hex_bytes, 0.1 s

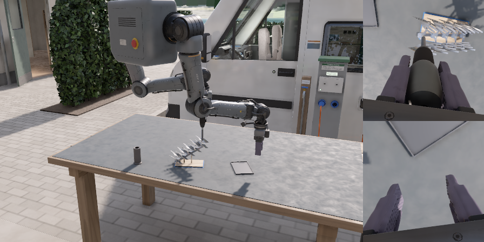R 389 691 1609, 0 100 0, 33 0 95, 60. L 105 525 1724, 0 100 1, -99 0 10, 37. Base. Camera 820, 0 31 95, 100 1 0

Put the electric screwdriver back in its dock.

8008008008008008005CA7BC7DC7C381C7FF7D5FFF800800800
